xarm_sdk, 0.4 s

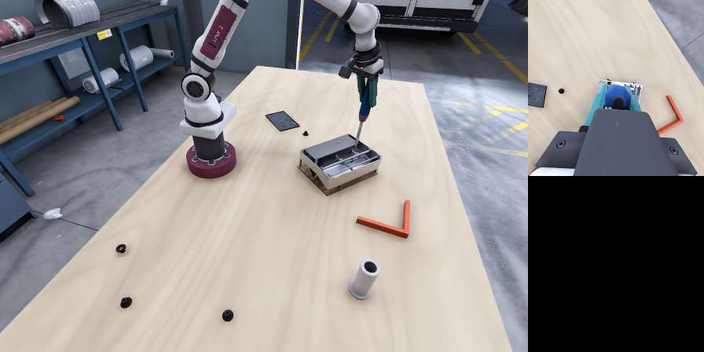R 473 167 230, 25 28 -93, 75 -66 1, 29. Camera 400 -648 591, -23 71 -66, 95 30 0
arm.set_servo_cartesian([473.2, 167.1, 230.5, 179.3, -22.0, 49.2])
arm.set_gripper_position(310)

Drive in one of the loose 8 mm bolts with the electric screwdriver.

arm.set_servo_cartesian([472.8, 166.2, 230.5, 179.6, -21.5, 34.9])
arm.set_gripper_position(1)
